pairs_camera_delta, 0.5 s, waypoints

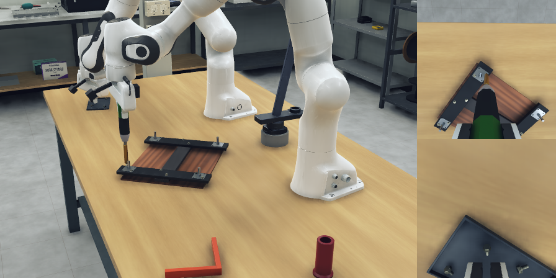R -501 -171 2375, 1 92 39, -68 -28 68, 8. L -265 -84 1684, -2 92 39, -38 -37 85, 30. Camera 789, -1 -92 -39

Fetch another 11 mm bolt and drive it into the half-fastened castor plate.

R: position x=+0 y=+0 z=+0 grip=+1 | L: position x=+0 y=+14 z=+6 grip=-29
